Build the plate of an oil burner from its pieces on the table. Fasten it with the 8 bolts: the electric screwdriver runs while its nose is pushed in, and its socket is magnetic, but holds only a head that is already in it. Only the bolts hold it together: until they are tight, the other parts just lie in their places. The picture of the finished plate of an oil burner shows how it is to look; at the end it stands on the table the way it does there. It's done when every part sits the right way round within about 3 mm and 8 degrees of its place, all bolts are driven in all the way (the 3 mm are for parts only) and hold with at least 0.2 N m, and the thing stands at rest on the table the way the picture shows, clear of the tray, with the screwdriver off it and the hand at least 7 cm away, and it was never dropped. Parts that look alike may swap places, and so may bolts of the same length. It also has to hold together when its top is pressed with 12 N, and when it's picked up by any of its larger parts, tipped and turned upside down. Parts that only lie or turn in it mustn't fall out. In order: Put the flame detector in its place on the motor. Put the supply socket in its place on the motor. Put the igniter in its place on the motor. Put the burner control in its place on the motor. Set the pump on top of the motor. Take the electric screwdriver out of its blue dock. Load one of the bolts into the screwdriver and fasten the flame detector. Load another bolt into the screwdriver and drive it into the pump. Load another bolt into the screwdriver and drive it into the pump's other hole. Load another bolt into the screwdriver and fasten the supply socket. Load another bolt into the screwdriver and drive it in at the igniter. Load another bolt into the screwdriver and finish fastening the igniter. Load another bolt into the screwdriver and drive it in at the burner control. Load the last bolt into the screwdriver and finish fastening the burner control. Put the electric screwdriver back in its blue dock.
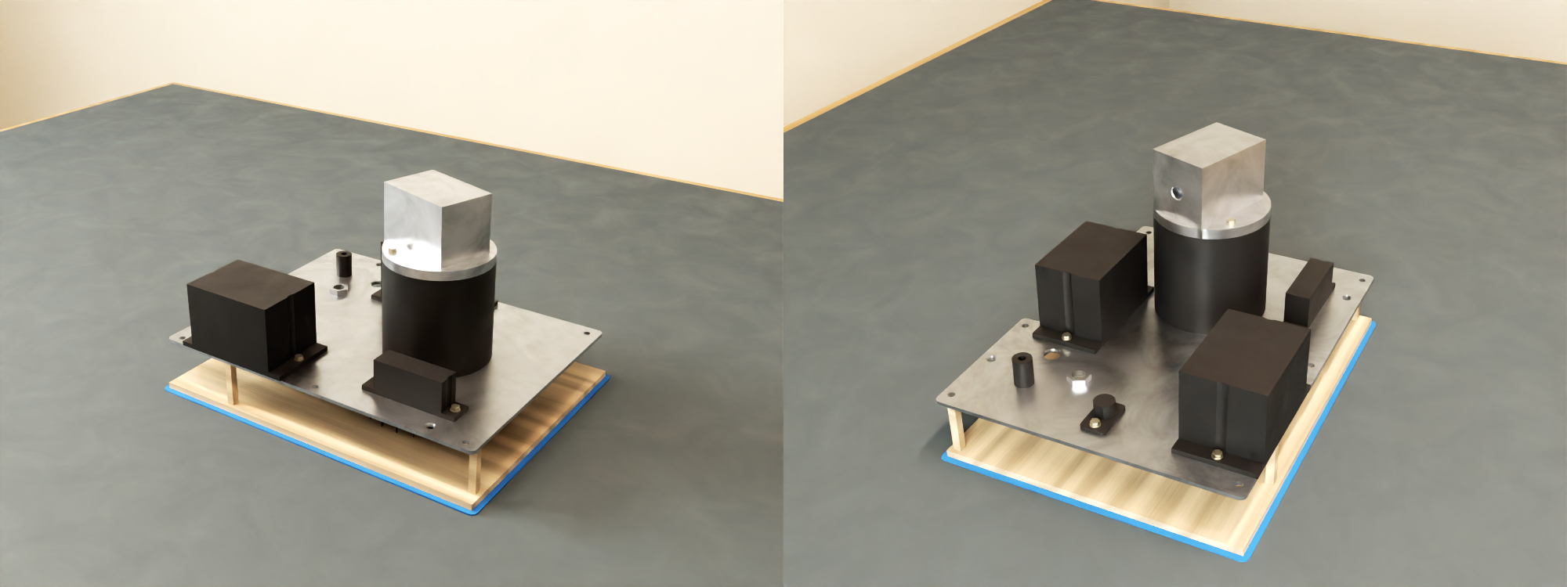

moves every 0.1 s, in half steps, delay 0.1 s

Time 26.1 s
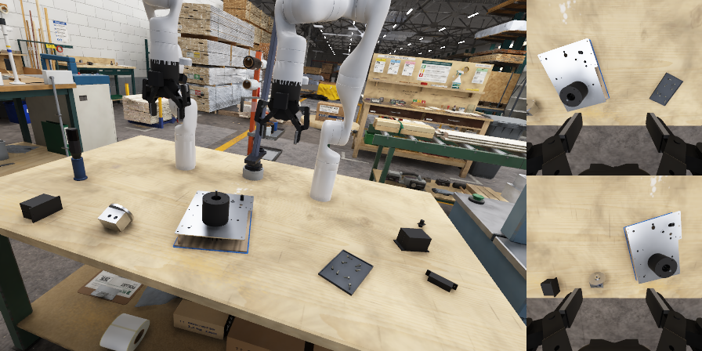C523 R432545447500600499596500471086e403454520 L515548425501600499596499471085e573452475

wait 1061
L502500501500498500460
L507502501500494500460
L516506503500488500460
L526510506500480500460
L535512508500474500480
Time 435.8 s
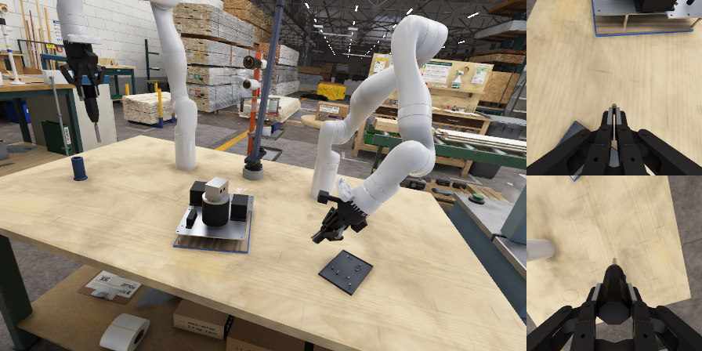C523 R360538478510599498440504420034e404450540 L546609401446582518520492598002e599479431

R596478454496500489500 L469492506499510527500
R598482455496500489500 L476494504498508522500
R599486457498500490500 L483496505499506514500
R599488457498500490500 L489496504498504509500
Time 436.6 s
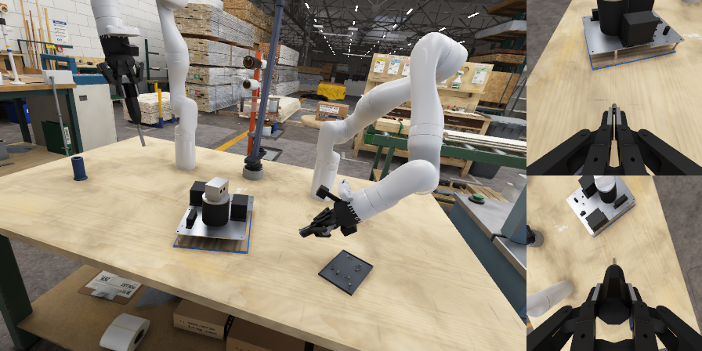C523 R404533459523597493441509420034e409450539 L539606403432569522530498596002e607485427

R599498454498500490500
R599498454496500489500
R598498455495500491500
R598498455495500491500
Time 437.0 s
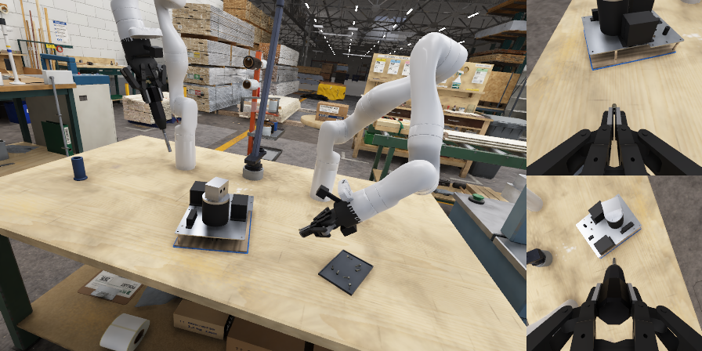C523 R425533449530595492441512420034e408451534 L539606403432570522530498596002e607485427

R599500457496500489500
R598504455498500490500
R599508457495500491500
R596516457495500491500
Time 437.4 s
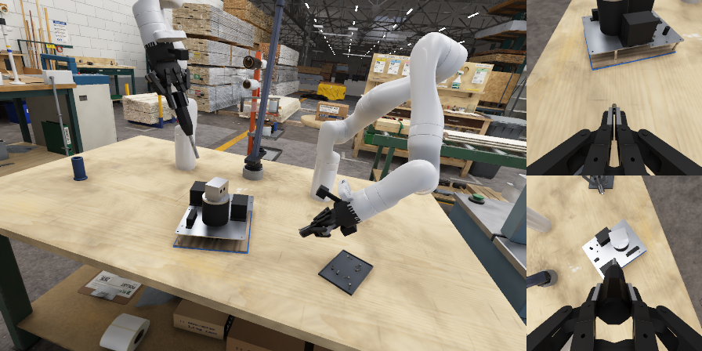C523 R447534440536593490442514420034e407452525 L539606403432570522530498596002e607485427

R596524457496500489500
R594530457496500489500
R591536458496500489500
R588544458496500489500
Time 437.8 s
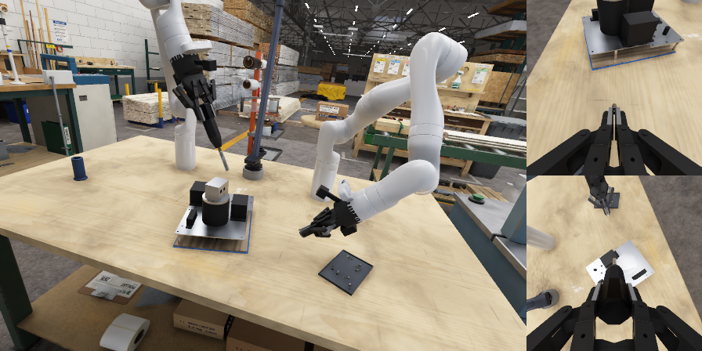C523 R468540431542590488443516419034e409456513 L539606403432570522530498596002e607485427

R587550459495500491500
R584552460495500491500
R584552463495500491500
R581554463495500491500
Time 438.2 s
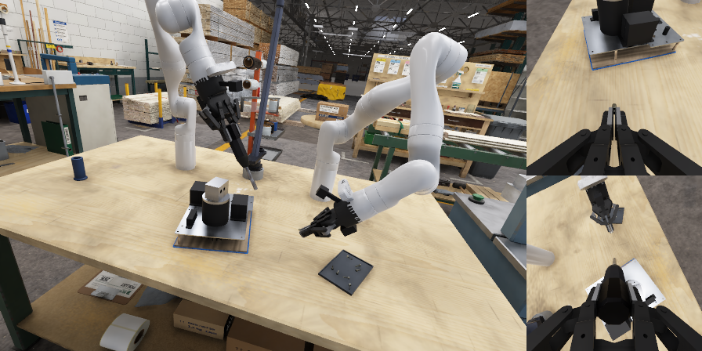C523 R487551422548587486445518419034e413461499 L539606403432570522530498596002e607485427

R577554465496500492500
R570552467496502492500
R557548471498502493500
R542542480497500495500
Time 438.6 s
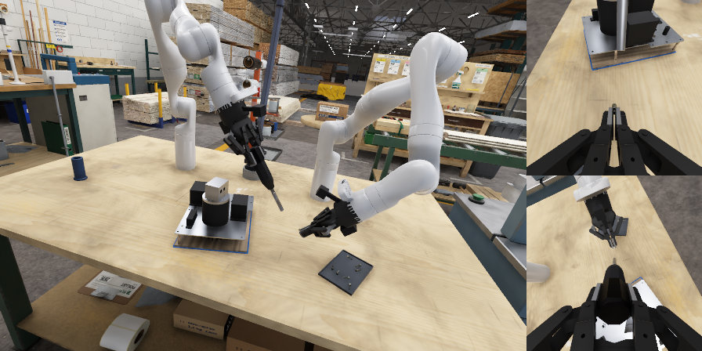C523 R504563415553583485445520419034e420469487 L539606403432570522530498596002e607485427

R527532486
R515520491
R507508495
hold
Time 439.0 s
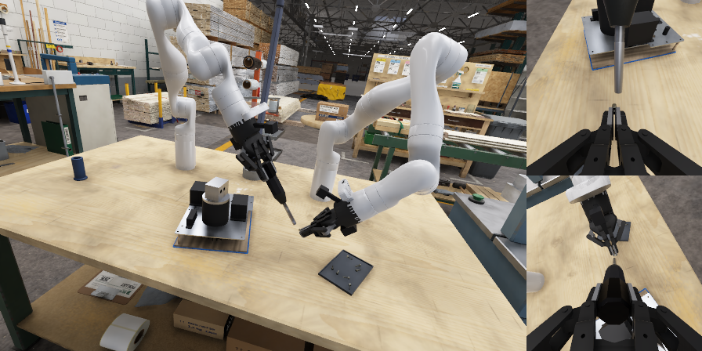C523 R510569413554583484446520418034e422472484 L539606403432569522530498596002e607485427

hold
hold
hold
hold
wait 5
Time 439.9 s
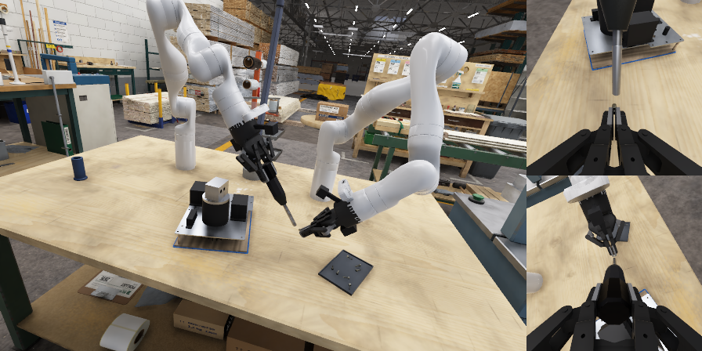C523 R510570413554583484446520418034e422472484 L539606403432569522530498596002e607485427

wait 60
R503500497
R507502495
R511504496
R511502496
R509500495
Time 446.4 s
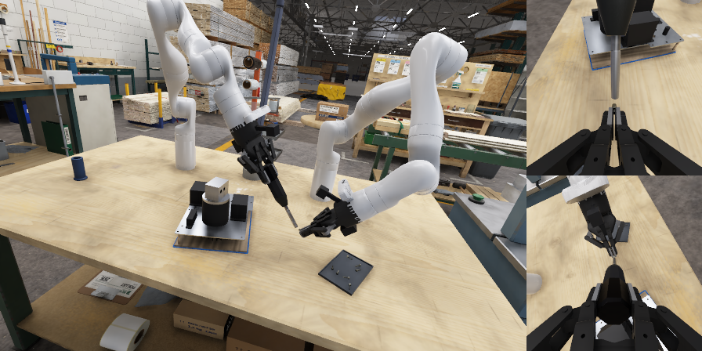C523 R511571412554583484446520418034e423473482 L539606403432569522530498596002e607485427

R507500495 L500498500
hold
R503500500
hold
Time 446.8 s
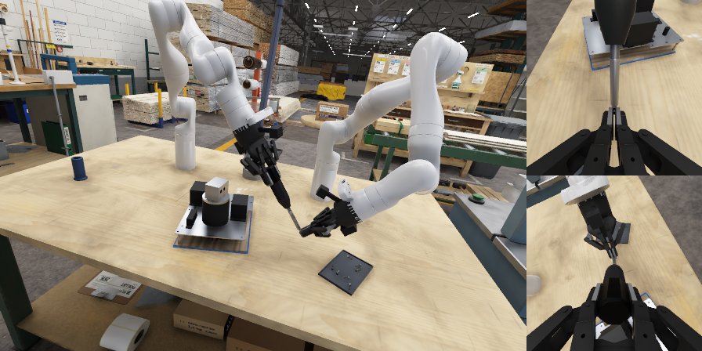C523 R513571411554583484446519418034e424473482 L539606403432569522530498596002e607485427

R502500501
R502500501
hold
R500498503
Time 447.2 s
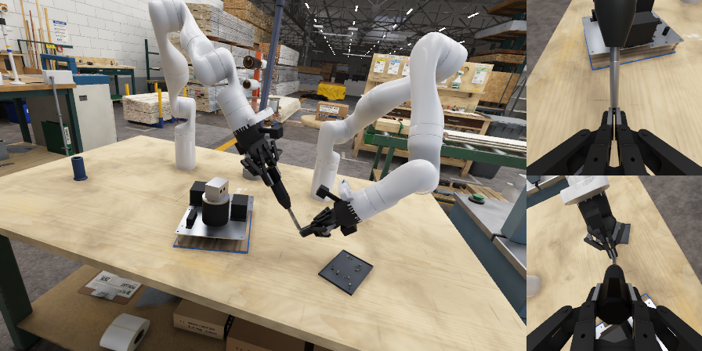C523 R513572411554583484446519418034e424474482 L539606403432569522530498595002e607485427

R497498503501500498500
R497500500
R497500497
R498498496
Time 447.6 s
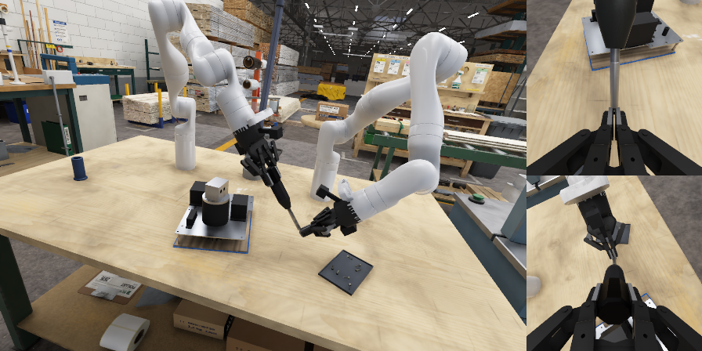C523 R513572411554582484446520418034e424474481 L539606403432569522530498595002e607485427

hold
R503496497 L500500500
R503496500
R503496503
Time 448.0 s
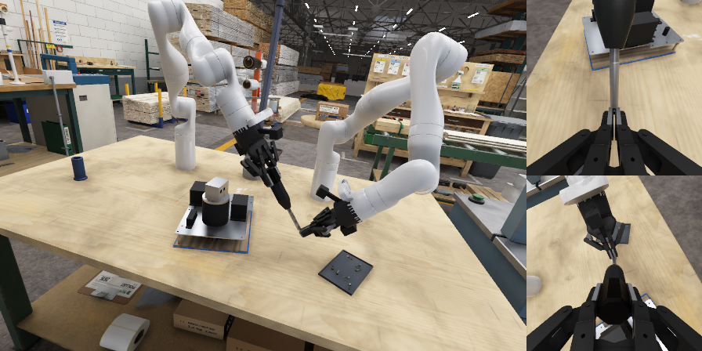C523 R513572411554583484446520418034e424474481 L539606403432570522529498596002e607485427

R501496506
R500498503
R499498502
hold
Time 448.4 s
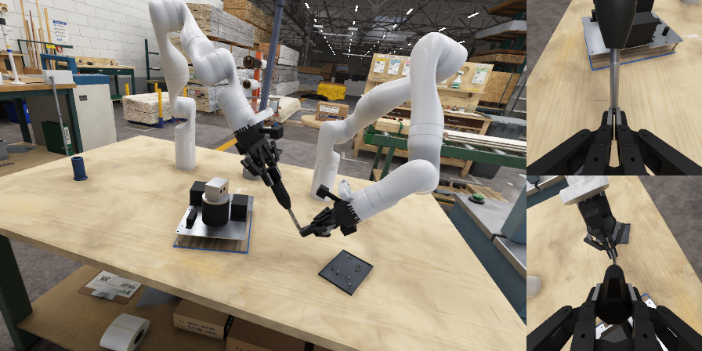C523 R513572411554583484445520419034e424474482 L539606403432569522530498596002e607485427

R500498500498496499500
R501498498489480504500
R501498498477464507500
R500500500471454507500
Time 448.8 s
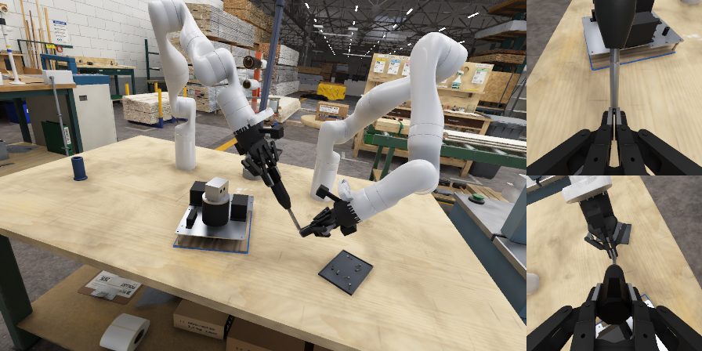C523 R513572411554583484454513412034e423474481 L539606403432569522530498596002e607485427

R499500502469452506500
R500498500470452509500
R500498500470452509500
R500498500470452509500
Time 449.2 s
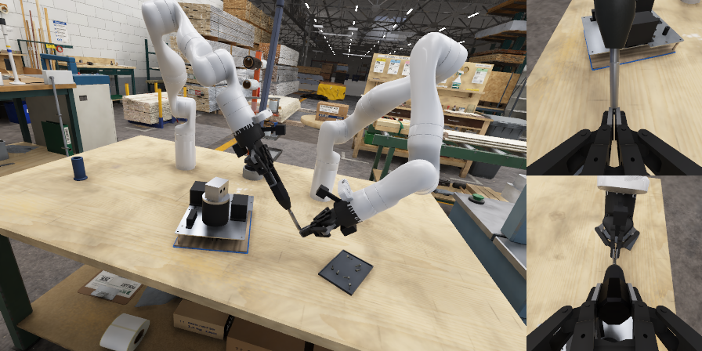C523 R513571411553583484487489401034e420476478 L539606403432569522530498595002e607485427

R499500502469452506500
R500498500470452509500
R500498500470452509500
R500498500470454509500
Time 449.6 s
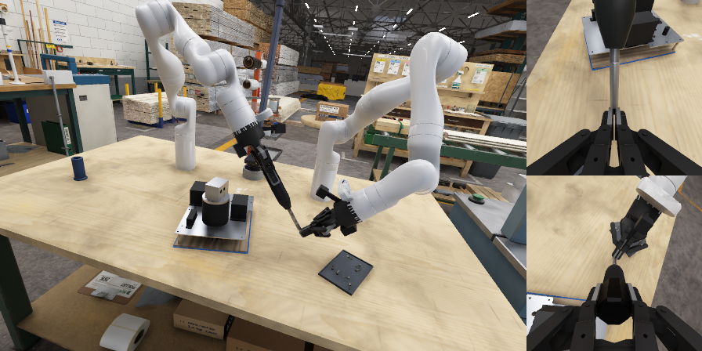C523 R514571411553583483524466409034e416478476 L539606403432569522530498595002e607485427

R500500500469454506500
R500498500470452509500
R500498500470454509500
R503500500481470505500
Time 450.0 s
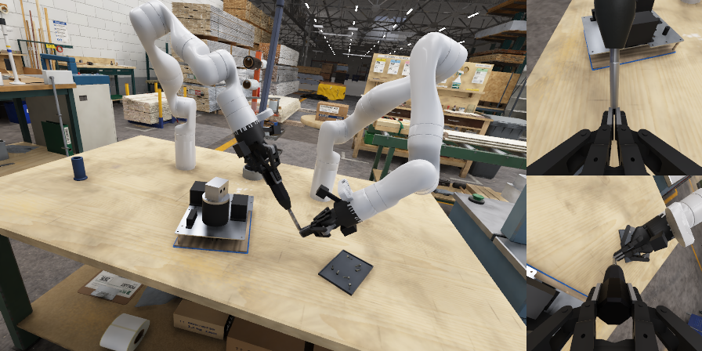C523 R514571411554582483556450434034e413481474 L539606403432570522530498596002e607485427

R503502500
hold
hold
hold
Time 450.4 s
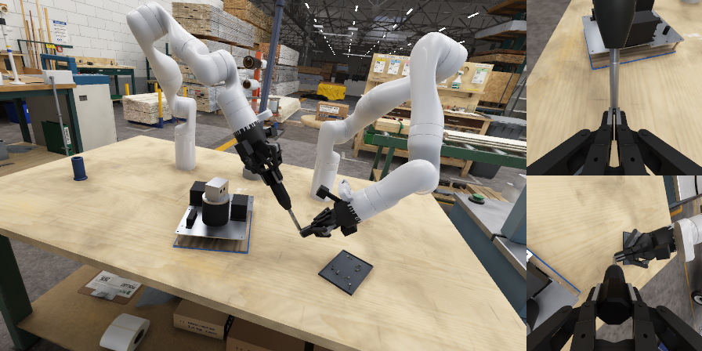C523 R514572411554582483562447442034e412482473 L539606403432570522529498596001e607485427

R502498501
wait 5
R500500500
hold
hold
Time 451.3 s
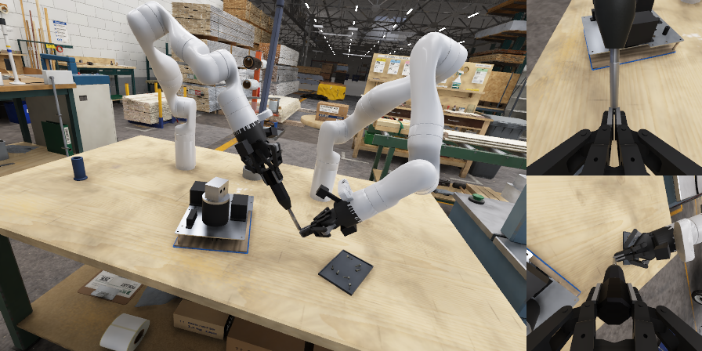C523 R514571411554582483562447442034e412481473 L539606403432570522530498596001e607485427

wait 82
L498500499500500500514
L498500499500500500503
R499494502 L503498500
R493486502 L513490497
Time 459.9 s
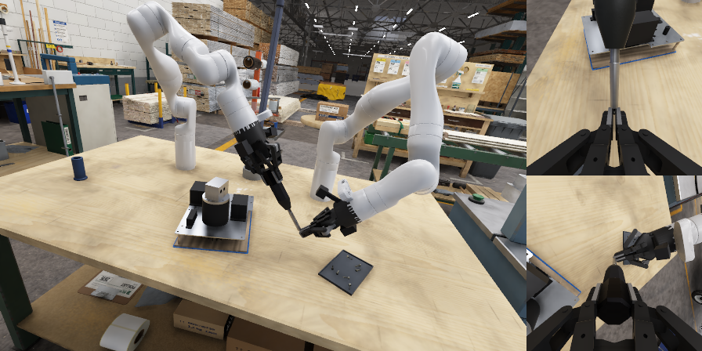C523 R514572412554582484562447442034e412482473 L539606403432570522530498595021e607485427

R480474509499500502500 L525482492498500499500
R470466525499498507500 L535480492495502493500
R463462542500496510500 L542488493490506487500
R454464563502494517500 L548496492485510480500
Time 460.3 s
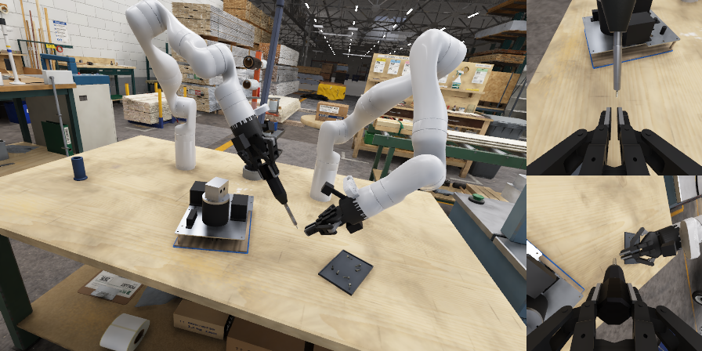C523 R509566415552584483564449442034e409476479 L544603402434572521531500595008e606481432

R447466578502492523500 L551504495482512475500
R447466585501490524500 L548510498481514472500
R444470586503490525500 L545514498481516472500
R444472586506490525500 L545514498483516471500e453468524
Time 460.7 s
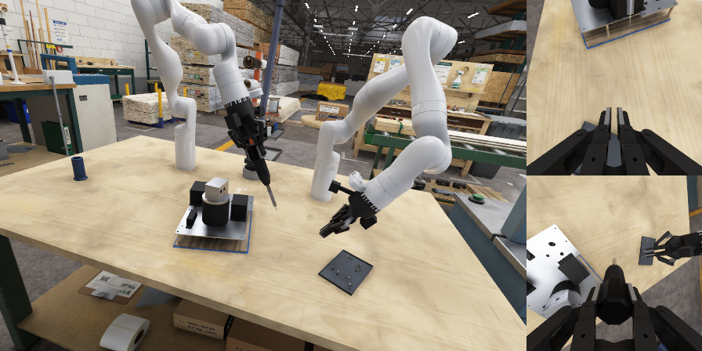C523 R498560432538592487575461446034e409465494 L555604401451585516540506591008e600474437

R445470587506490525500 L547514496482516468500
R447472588506490525500 L545514498484518469500
R448478587506488525500 L545514498484518469500
R450484578506490525500 L545514498485518467500
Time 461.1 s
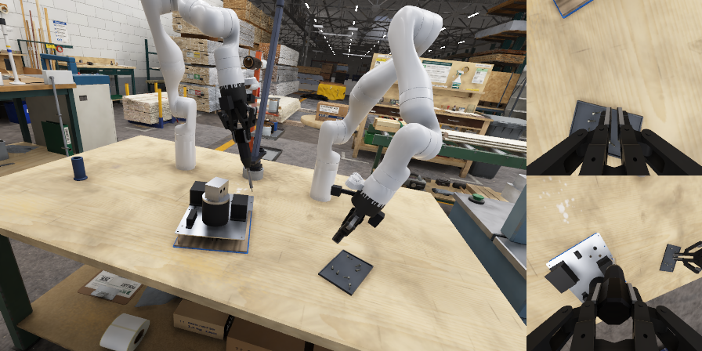C523 R486554451521597493584478451034e410457508 L565608401472596510553507585008e591468442

R457492566505490522500 L541514497487516469500
R468500549505492519500 L538518497490516471500
R478518531506494518500 L533520501492514475500
R488540511507494513500 L524522502494510482500
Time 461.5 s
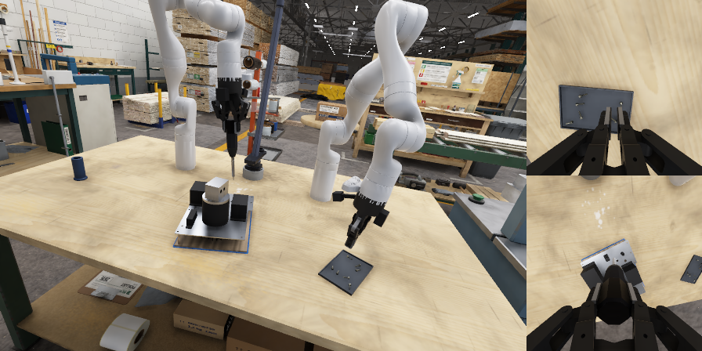C523 R478553464506600496590493457034e412456513 L574611400493600503564502577008e582466443

R494556501505494509500 L514522501497506487500
R498556496 L507522501
R501544496499498502500 L502516501500500497500
R500530497
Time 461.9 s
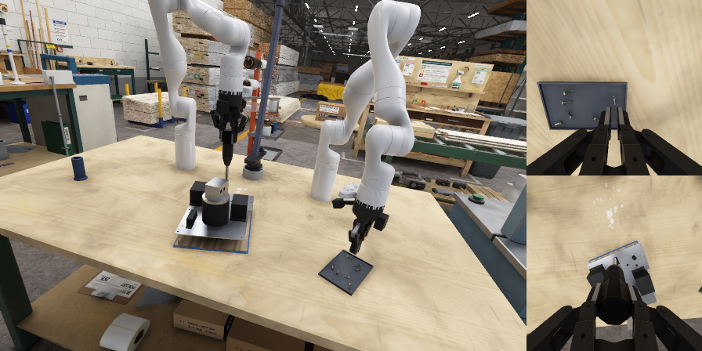C523 R477565464500600500591500459034e414459505 L577616400501600501567499574008e579468440

R500516497500500500500
hold
hold
hold
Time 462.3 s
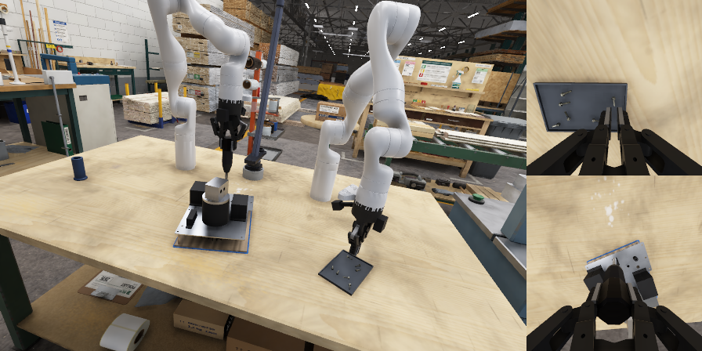C523 R477568464500600499591500460034e415459504 L576616400501600501567499574008e579468440

L500502500
hold
hold
hold
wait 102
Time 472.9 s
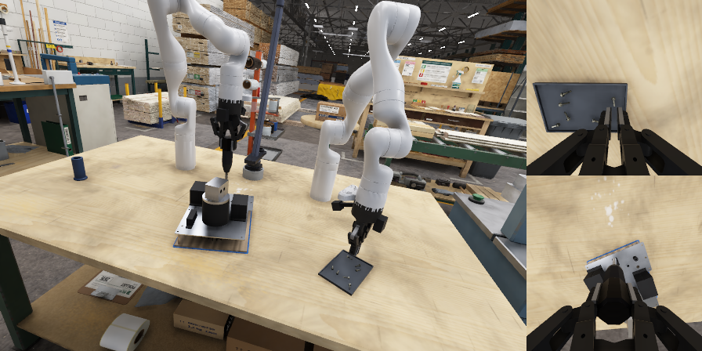C523 R477568464500600499591500460034e415459504 L576616400501600501567499574008e579468440

hold
hold
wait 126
R500498497 L500504500
R499500494 L500508500500498500500
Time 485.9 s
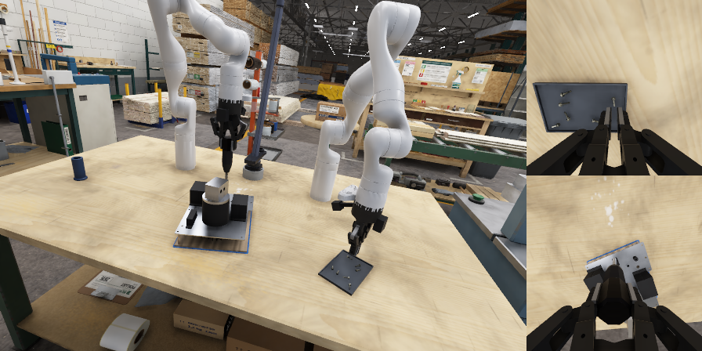C523 R477568464500600499591500460034e415459504 L576616400501600501567499574008e579468439

R498500493 L502514501500496500500
L500518500
R498498496 L500518500500498500500
L500516500
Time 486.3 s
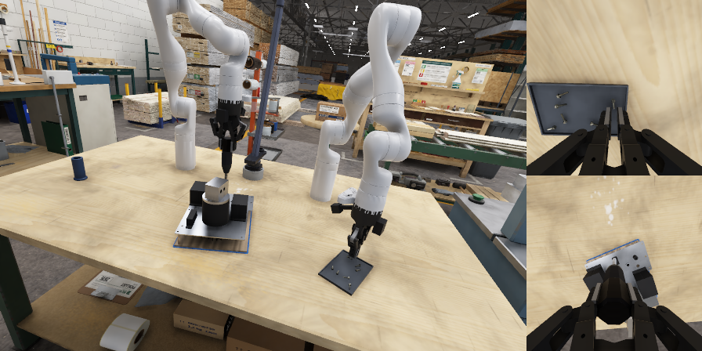C523 R476569463500600499591500460034e414460503 L577620400501600501565499576008e579470437

R500500497 L500514500
L500510500
R500502500 L501506498
hold
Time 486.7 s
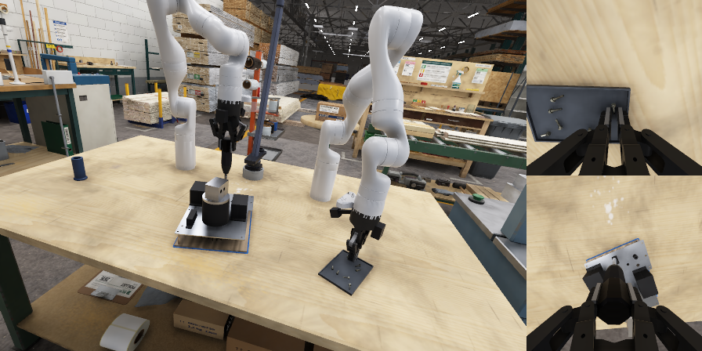C523 R476569462500600499591500460034e414460503 L577622400501600501565499576008e579472435

hold
R500498500 L502504501500500500495
R499498502
hold
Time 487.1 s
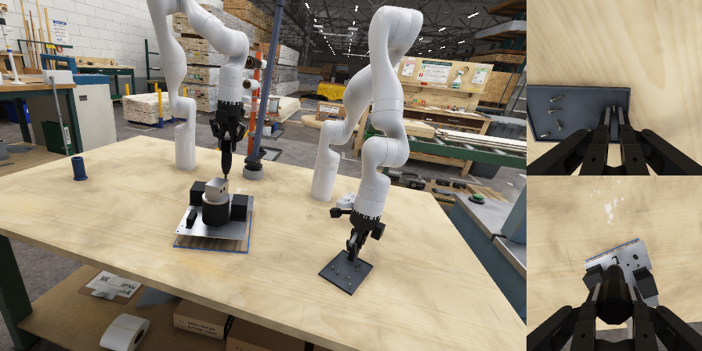C523 R476569462500600499591500460034e414460503 L577622400501600500565499576003e579472435

R500498497 L500498500
R503498497
R503498500 L500504500
R503498503499500502500
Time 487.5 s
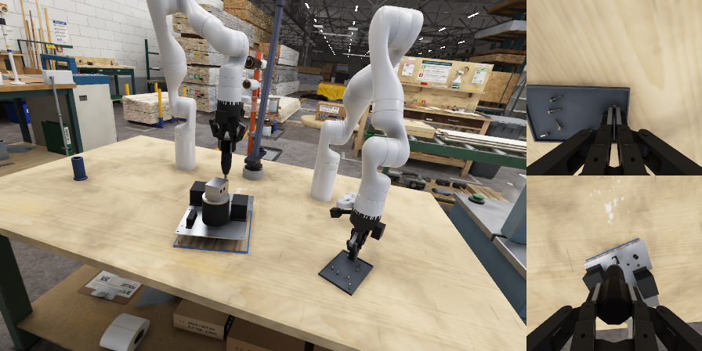C523 R476569462500600500591500460034e415460502 L577622400501600501565499576002e579472435

R500498503
hold
R497498500
R498500499
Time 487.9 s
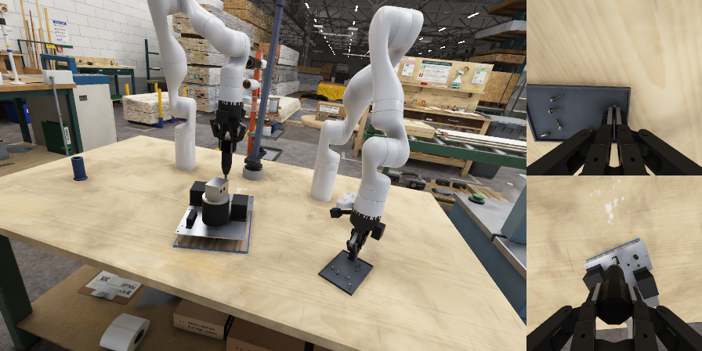C523 R476570463499600499591500460034e415460503 L577622400501600500565499576002e579472435

R500502500
R500504500
hold
R501498498
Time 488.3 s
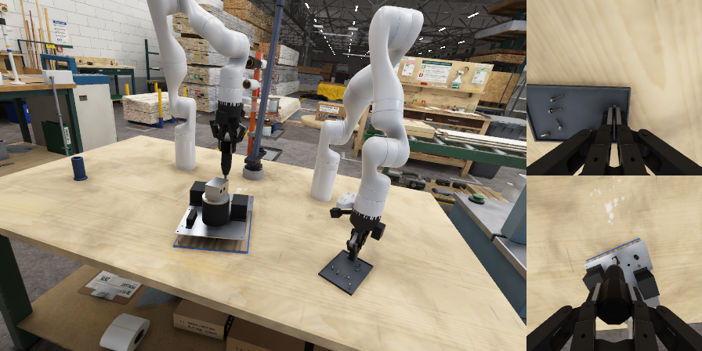C523 R476570463499600499591501460034e415460502 L577622400501600500565499576002e579472435

hold
hold
hold
hold
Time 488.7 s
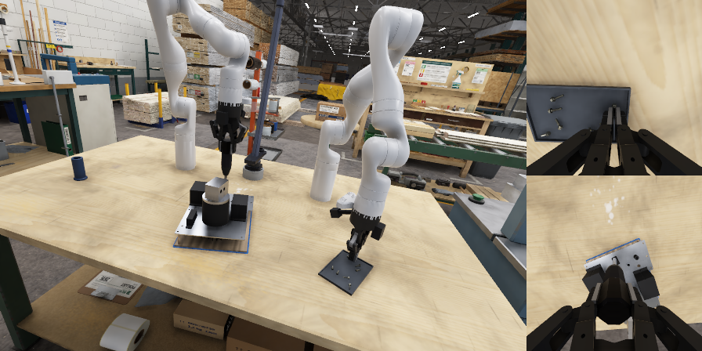C523 R476570462499600499591501460034e415460502 L577622400501600500565499576002e579472435

hold
hold
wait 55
L499500502
L499490502
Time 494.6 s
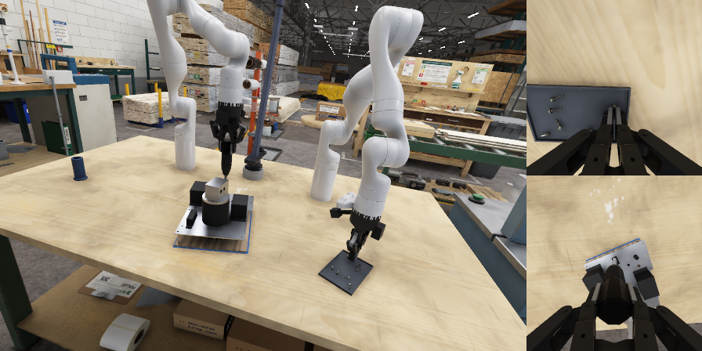C523 R476570462499600499591501460034e415460502 L577622400501600500565499576002e579472435

L496480502500498503500
R499500502 L487472500502496507500
L477474502506492512500
R500500500 L465476502506488521500e531496510
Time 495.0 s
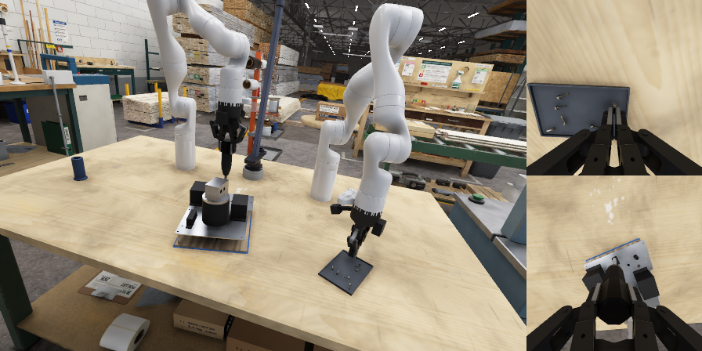C523 R476571463499600499591501460034e415460502 L574618401497600502563500577002e581469439

R501500498 L456480503510486526500
L449482505512486530500
R500500500 L447486506513484531500
R500502500 L448488504515484533500
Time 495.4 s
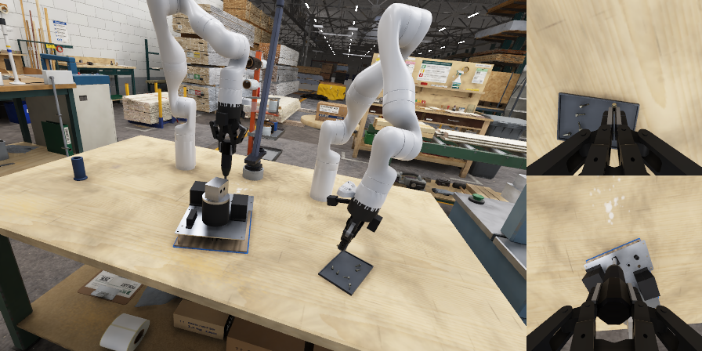C523 R476571462499600499591501460034e415460502 L565613401479597508554505584002e590470439

R500504500 L446488503516484531500
L447488506516484531500
L447488506516486531500
L449486503517486529500
